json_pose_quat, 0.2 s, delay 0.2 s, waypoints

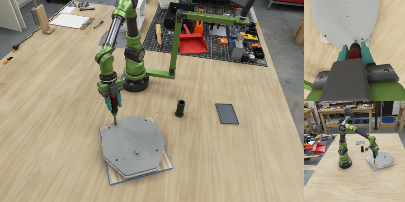R 379 -1 185, 19 16 -97, 68 -74 0, 35. Camera 1027 251 896, -71 -10 -70, -18 98 5
{"arm": {"position": [0.379, -0.001, 0.185], "rotation": [0.043, -0.924, -0.361, -0.117], "gripper": 0.035}}

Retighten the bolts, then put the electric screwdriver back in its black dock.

{"arm": {"position": [0.379, -0.001, 0.181], "rotation": [0.050, -0.924, -0.359, -0.121], "gripper": 0.027}}
